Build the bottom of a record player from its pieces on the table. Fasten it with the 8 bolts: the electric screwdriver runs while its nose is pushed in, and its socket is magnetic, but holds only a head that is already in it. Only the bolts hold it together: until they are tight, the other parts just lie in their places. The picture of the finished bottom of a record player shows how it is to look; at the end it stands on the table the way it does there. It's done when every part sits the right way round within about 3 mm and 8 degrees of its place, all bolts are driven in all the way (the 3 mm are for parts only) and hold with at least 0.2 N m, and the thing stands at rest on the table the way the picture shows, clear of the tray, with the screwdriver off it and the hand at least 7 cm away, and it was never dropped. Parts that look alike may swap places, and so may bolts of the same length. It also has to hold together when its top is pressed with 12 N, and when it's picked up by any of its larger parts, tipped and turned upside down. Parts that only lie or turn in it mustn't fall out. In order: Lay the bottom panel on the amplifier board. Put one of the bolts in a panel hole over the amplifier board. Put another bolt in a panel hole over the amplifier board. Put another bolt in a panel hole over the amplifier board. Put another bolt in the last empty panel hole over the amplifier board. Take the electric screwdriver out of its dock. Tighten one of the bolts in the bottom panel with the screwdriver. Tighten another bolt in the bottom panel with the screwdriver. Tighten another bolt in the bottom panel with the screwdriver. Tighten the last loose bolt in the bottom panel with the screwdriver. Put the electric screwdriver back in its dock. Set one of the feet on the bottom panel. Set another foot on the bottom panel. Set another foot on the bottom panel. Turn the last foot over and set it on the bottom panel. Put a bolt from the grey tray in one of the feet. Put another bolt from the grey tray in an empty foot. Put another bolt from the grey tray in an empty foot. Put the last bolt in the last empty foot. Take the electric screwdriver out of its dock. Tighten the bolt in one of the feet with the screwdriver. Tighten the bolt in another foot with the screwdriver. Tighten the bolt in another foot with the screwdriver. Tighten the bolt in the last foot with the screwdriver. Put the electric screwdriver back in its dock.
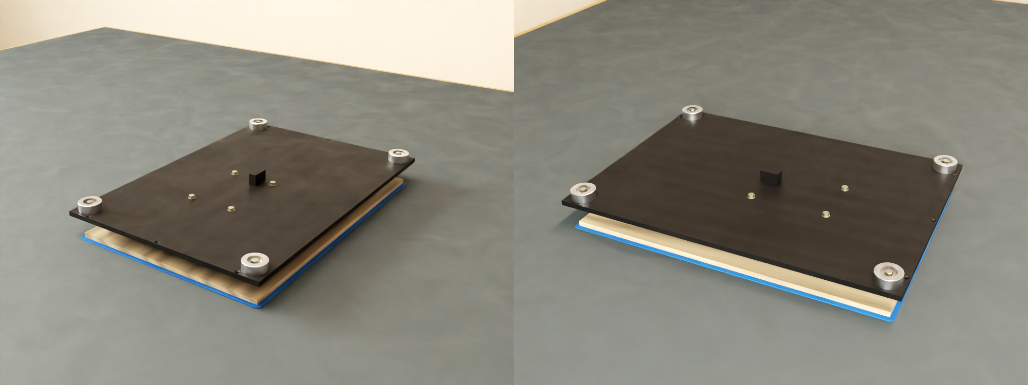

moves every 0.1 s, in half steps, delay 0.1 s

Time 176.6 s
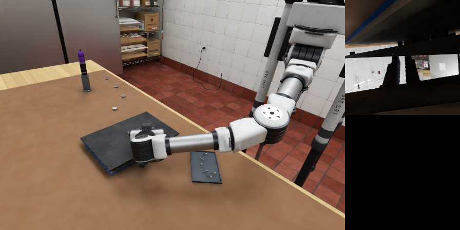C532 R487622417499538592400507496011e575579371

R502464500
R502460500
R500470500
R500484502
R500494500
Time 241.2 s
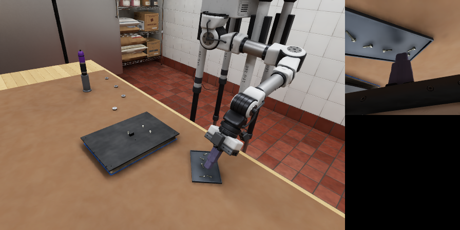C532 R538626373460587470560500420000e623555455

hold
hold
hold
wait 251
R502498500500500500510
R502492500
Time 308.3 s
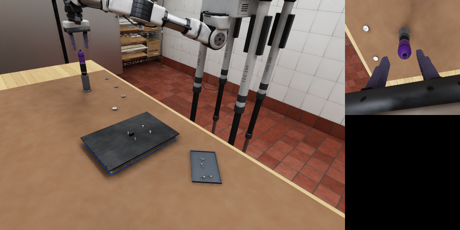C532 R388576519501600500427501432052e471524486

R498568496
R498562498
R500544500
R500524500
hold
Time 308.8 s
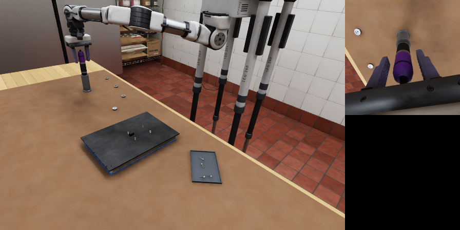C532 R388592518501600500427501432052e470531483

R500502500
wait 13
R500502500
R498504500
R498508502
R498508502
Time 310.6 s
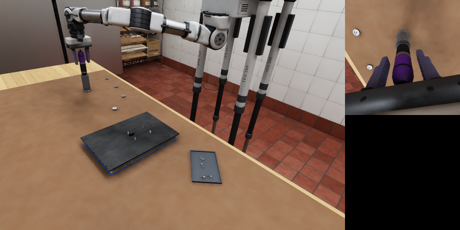C532 R387593518501600500427501432052e470532483

R498508500
hold
hold
R500500500500500500460
R500500500500500500460
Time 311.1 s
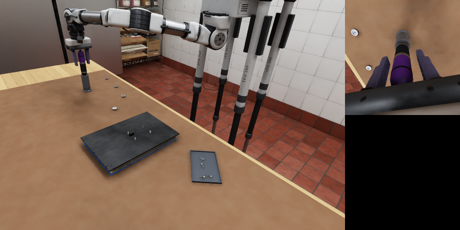C532 R387595518501600500427501432052e470533483

R500500500500500500460
R500500500500500500460
R500498500500500500469
hold
hold
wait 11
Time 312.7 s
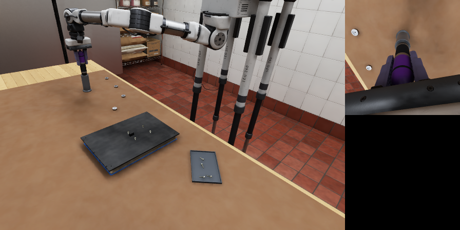C532 R387595518501600500427501432030e470533484

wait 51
R500496500
R500490500
R500476500
R500456502
R500438502
R500428500
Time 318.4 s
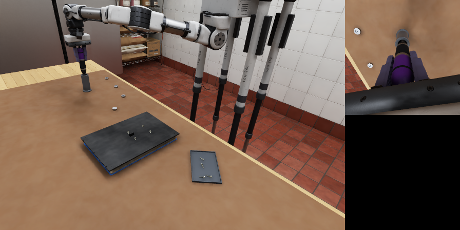C532 R387590518501600500427501432030e470531484

R500426500
R500428500
R502432496
R507442491
R518456481
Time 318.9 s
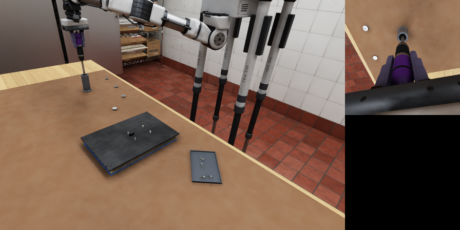C532 R387571518501600500426501432030e471523487

R533474465
R548490448
R562498433
R570500426
R573500422e562496407
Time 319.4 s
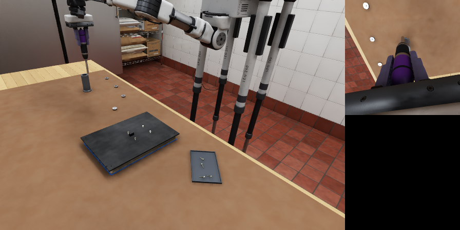C532 R399567506500600500427500432030e479517473

R571500422
R571498422
R575494422
R577496424e572512426
R577500424e572526428
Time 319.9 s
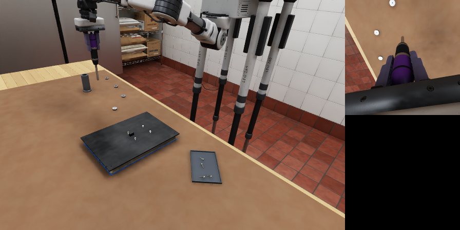C532 R418566486500600500426500432030e498515451

R573502424
R573498424
R573494424
R575494422
R577496420
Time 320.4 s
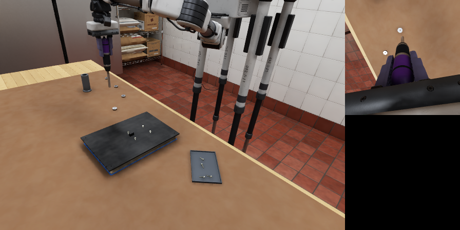C532 R437566467500600500426500432030e519518436

R577496420
R575500422
R572502426498500500500
R570502428
R570500430
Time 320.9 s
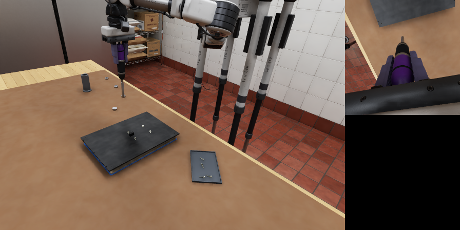C532 R457566447500600499426500432030e542520429

R572508428e581508495
R570524428e580508499
R568544431
R557556443
R540560457
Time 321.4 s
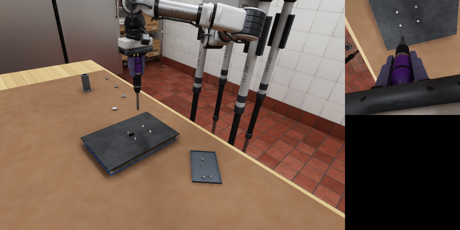C532 R475573429500600499426499432030e563523427

R520552474
R509536489
R502516496
R502504500
hold
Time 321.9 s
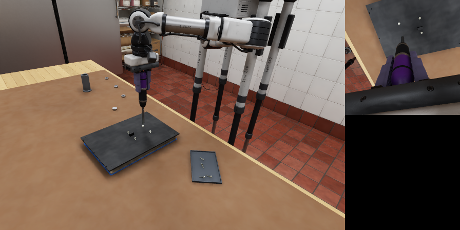C532 R479583424500600499426500432030e569529427

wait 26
R498500500
R498502502
R498506502
R498512502
R498516502
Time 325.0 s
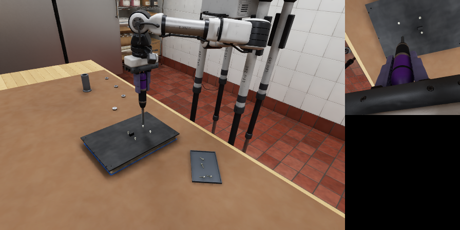C532 R479584424500600499427500432030e569530426

R498512502
R500506500
hold
hold
R502500502
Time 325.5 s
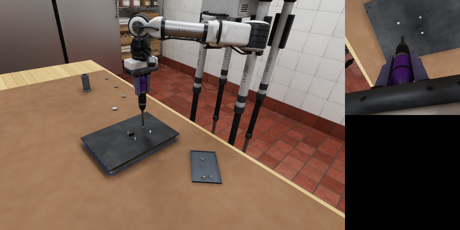C532 R479587424500600499426500432030e569531426

hold
R500502502
hold
hold
hold
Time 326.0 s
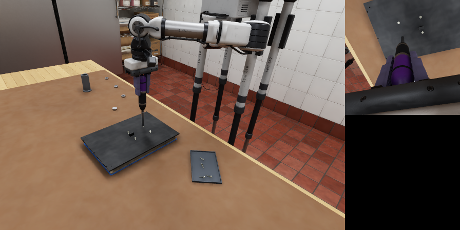C532 R479587425500600499427500432030e569531426

hold
hold
hold
hold
hold
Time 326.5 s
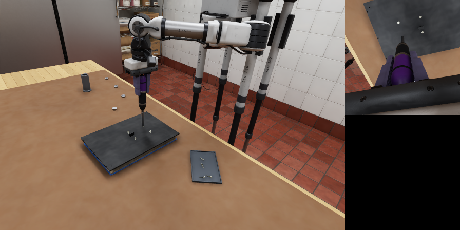C532 R479587425500600499427500432030e569531426

R500504500
R500506500
R500510500
R500512500
R502514500
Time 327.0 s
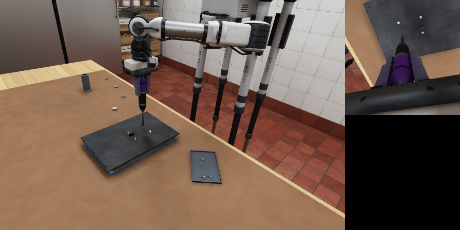C532 R479587425500600499427500432030e569531426

R502516500
R502516498
hold
hold
hold
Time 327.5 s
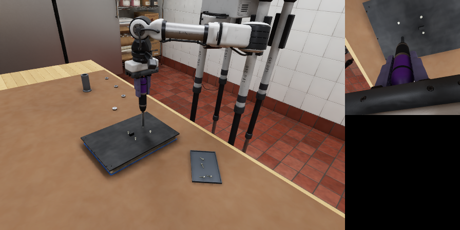C532 R479588425500600499427499432030e569532426

hold
hold
hold
R500510500
R502512500
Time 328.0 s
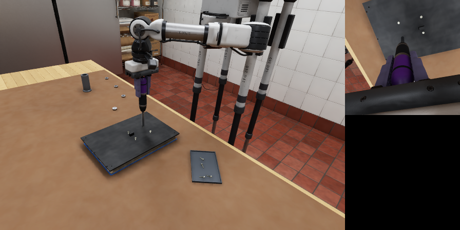C532 R479589425500600499427499432030e569532426

hold
hold
hold
hold
R500512500
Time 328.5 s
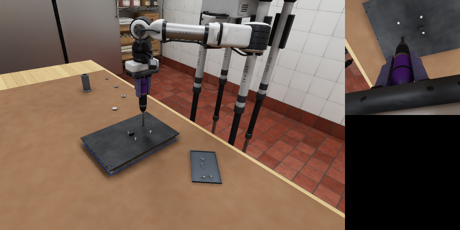C532 R479589425499600499427499432030e570532426

hold
hold
hold
R502512500
hold
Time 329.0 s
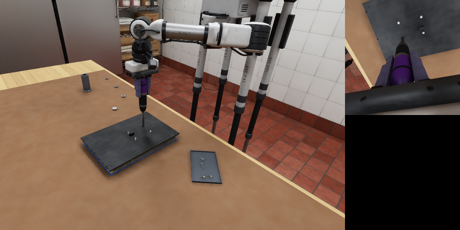C532 R479589425500600499427499432030e570532426

hold
R500510498
hold
hold
R500510500
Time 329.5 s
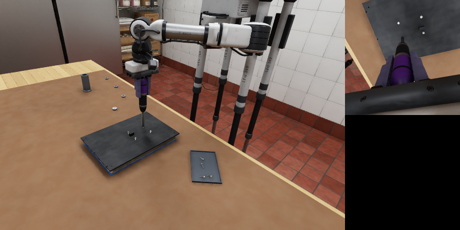C532 R479589425500600499427499432030e570532426

hold
hold
hold
hold
R500510500
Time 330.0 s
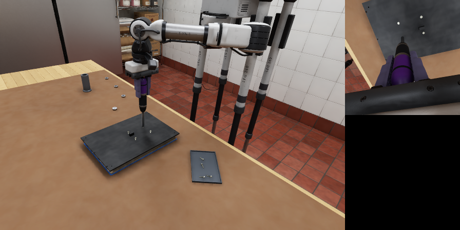C532 R479589425500600499427499432030e570532426

R502510500
hold
hold
R500510498
R500512498
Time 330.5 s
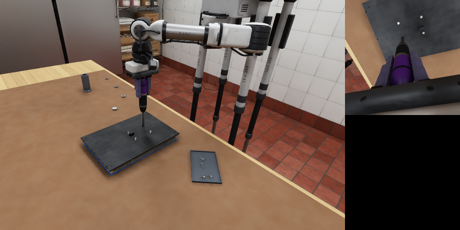C532 R479589425499600499427499432030e570532426

hold
R502512500
hold
hold
R500510500
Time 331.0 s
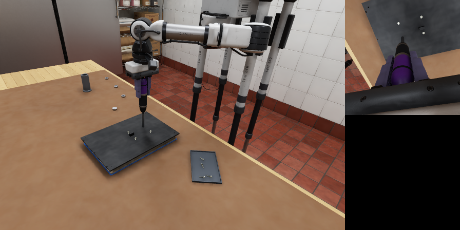C532 R479589425499600499427499432030e570532426

hold
R502512500
hold
hold
R500512498
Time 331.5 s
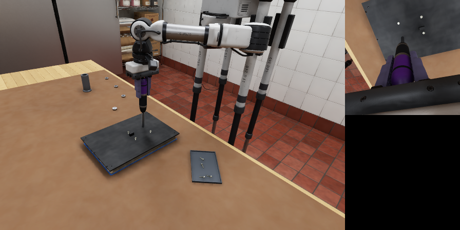C532 R479590425499600499427499432030e570532426

hold
hold
hold
hold
hold
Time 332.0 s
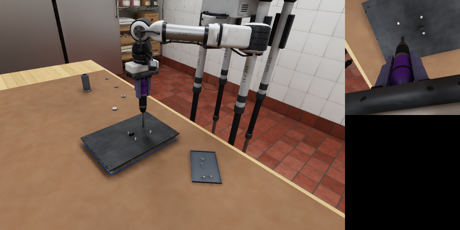C532 R479590425499600499427499432030e570532426

R502512500
hold
R500512500
hold
hold
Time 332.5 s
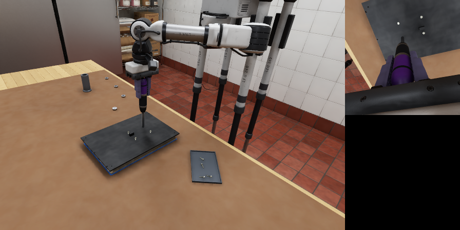C532 R479590425500600499427499432030e570532426

hold
hold
hold
hold
hold
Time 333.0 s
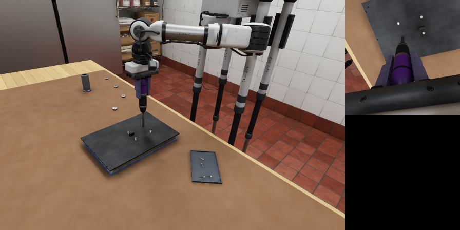C532 R479590425500600499427499432030e570532426

hold
hold
hold
hold
hold
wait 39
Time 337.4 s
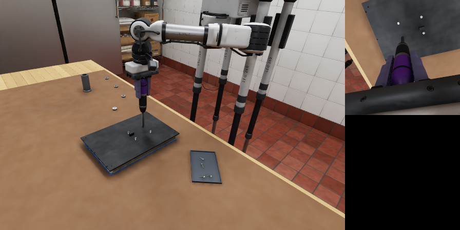C532 R479590425500600499426499432030e570532426

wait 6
R500508500
R500504498
R500498498
R500494500
R500488500
R502480500
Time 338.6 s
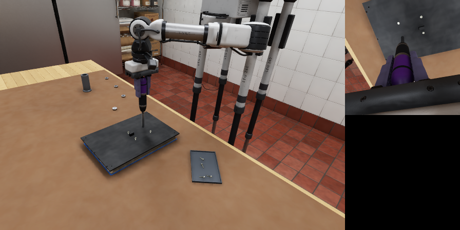C532 R479589425500600499427499432030e569532426

R504462496500498500500
R507452493500496500500
R520462478500486500500
R533480465500476498500
R538498457500474500500
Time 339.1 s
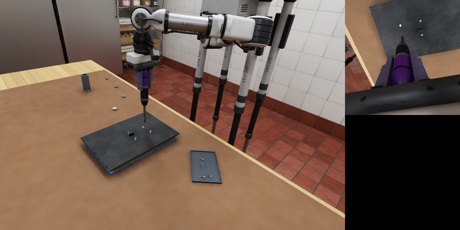C532 R482580422500600499431500427030e571528427

R533508463500476500500
R520516476500484500500
R507516489
R500510496
hold
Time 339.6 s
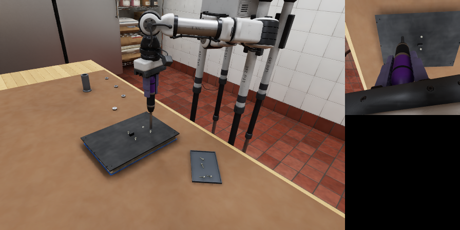C532 R488583415501600500442500418030e577529428

hold
hold
hold
hold
R502500500
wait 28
R498498502
R498502504500504500500
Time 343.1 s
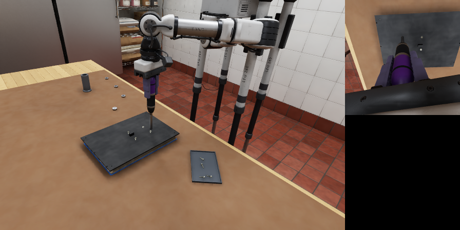C532 R488584415501600500442500418030e577529428

R498508504500508500500
R498514506500510500500
R498514506500508500500
R500510504
hold
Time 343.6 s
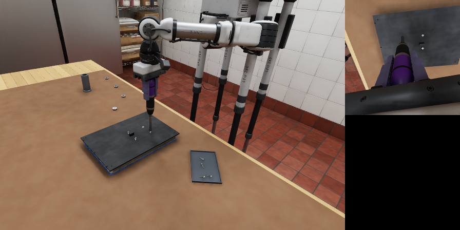C532 R487587416501600500437500422030e576531428

R502500500
hold
R500498500
hold
R498498500
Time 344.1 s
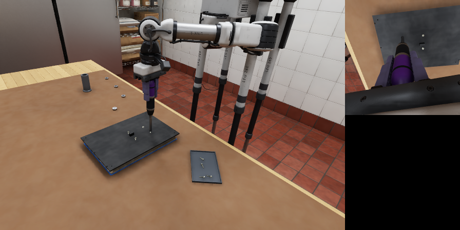C532 R487587416501600500437500422030e577531428

hold
hold
hold
hold
hold
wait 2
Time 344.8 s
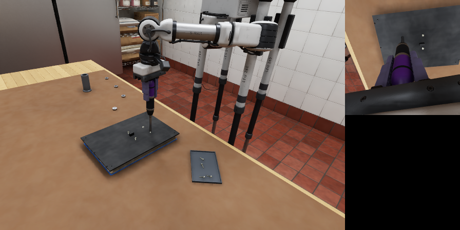C532 R487587416501600500437500422030e576531428

hold
R500500500
R500504500
R500506500
R500510500
R500514500
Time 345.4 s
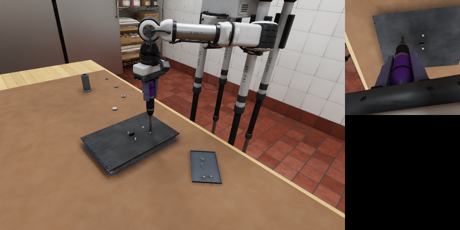C532 R487587416501600499437500422030e576531428

R500514498
R500514498
hold
hold
R500514500
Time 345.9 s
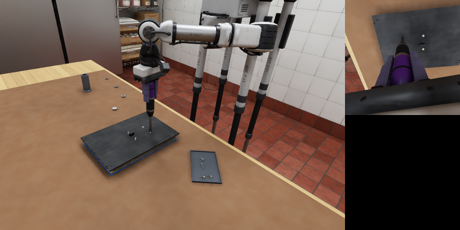C532 R487588416501600500437500422030e576532428

hold
hold
R500514498
hold
hold
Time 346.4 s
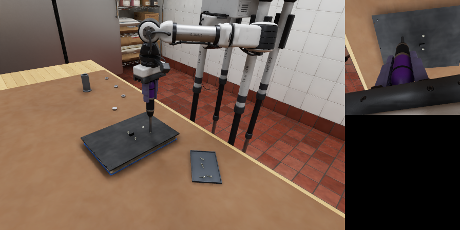C532 R487589416501600500437500422030e576532428

hold
R502512500
hold
hold
hold
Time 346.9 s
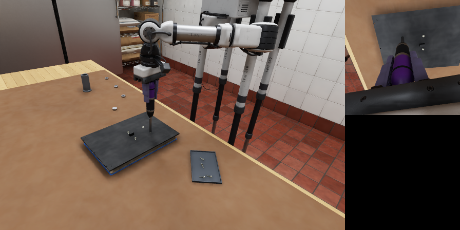C532 R487589416500600499437500422030e577532428

hold
hold
hold
hold
R500512498
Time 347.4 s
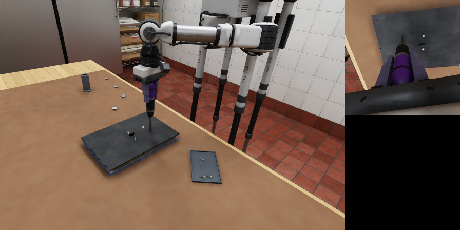C532 R487589416500600499437500422030e577532428

hold
hold
R500512500
hold
R502512500
